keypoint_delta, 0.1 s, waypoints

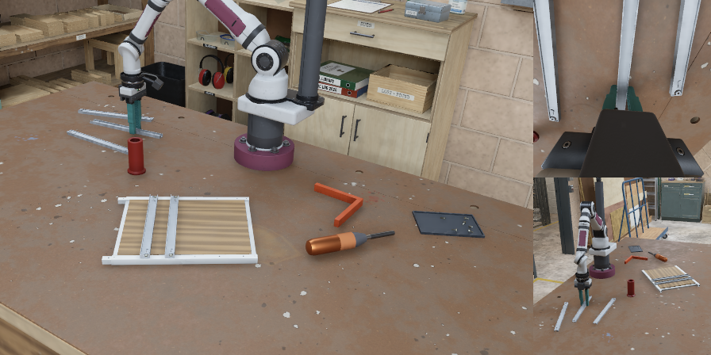R -359 678 1593, 0 100 0, 37 0 93, 18. Camera 690, 3 46 89, 100 -6 0

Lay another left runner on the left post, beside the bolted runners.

R501490498506501516493501482
